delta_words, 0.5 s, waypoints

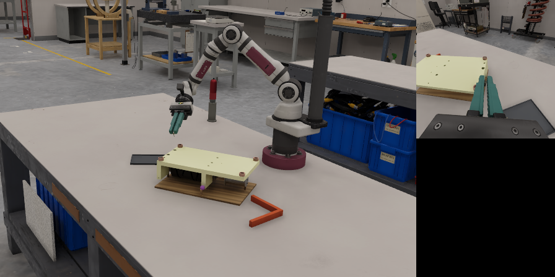R -106 548 1695, -19 45 -87, -95 13 27, 6. Camera 699, 1 32 95, 100 -4 0

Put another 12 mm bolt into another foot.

R right 23 down 15 near 12 tipnear 14 ccw 9 tipleft 8 close 6
